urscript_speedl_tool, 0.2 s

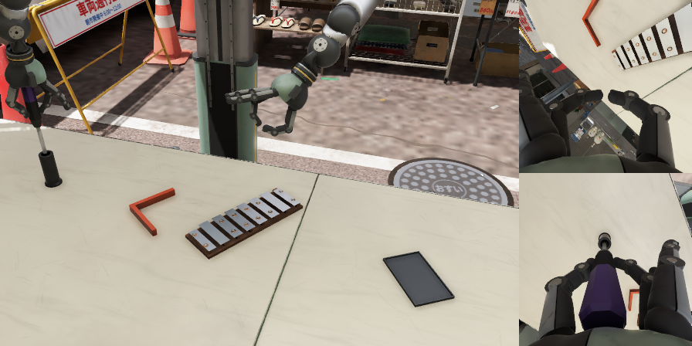R -588 573 1151, -9 99 14, 76 -2 65, 20, tips 0 -21 144, 23 87 142, 0 17 145, -23 78 145. L 5 553 1022, -63 70 -32, 76 64 -11, 6, tips 0 13 129, 23 -103 129, 0 -11 130, -23 -100 132. Base. Camera 808, 0 56 83, 100 -1 0

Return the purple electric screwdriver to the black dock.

speedl(in_tool([-0.001, 0.005, 0.025, 0.00, 0.00, 0.00]), a=5) # right
rq_move(245) # right
set_thumb([0.000, 0.000, 0.000]) # right
set_index([0.000, 0.000, 0.000]) # right
set_middle([0.000, 0.000, 0.000]) # right
set_ring([0.000, 0.000, 0.000]) # right
speedl(in_tool([0.000, 0.000, 0.000, 0.00, 0.00, 0.00]), a=5) # left
rq_move(243) # left
set_thumb([0.000, 0.000, 0.000]) # left
set_index([0.000, 0.000, 0.000]) # left
set_middle([0.000, 0.000, 0.000]) # left
set_ring([0.000, 0.000, 0.000]) # left
set_base([0.000, 0.000, 0.00])
